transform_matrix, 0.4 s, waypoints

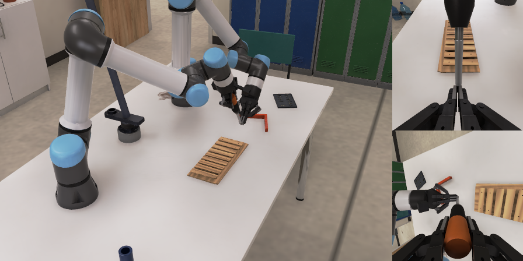R 435 126 221, 3 54 -84, -1 -84 -54, 33. L 441 244 74, -2 -69 -72, -100 3 0, 2. Camera 1014 -1300 1013, -40 76 -52, 89 45 -2
right matrix: 0.999 -0.015 0.033 0.435 -0.031 -0.844 0.536 0.126 0.020 -0.537 -0.843 0.221; gripper: 0.033
left matrix: -0.017 -1.000 -0.020 0.441 -0.721 0.026 -0.693 0.244 0.693 0.003 -0.721 0.074; gripper: 0.002

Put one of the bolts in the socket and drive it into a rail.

right matrix: 0.999 -0.015 0.032 0.435 -0.030 -0.842 0.539 0.125 0.019 -0.540 -0.842 0.221; gripper: 0.015
left matrix: -0.017 -1.000 -0.020 0.441 -0.721 0.026 -0.693 0.248 0.693 0.003 -0.721 0.069; gripper: 0.000
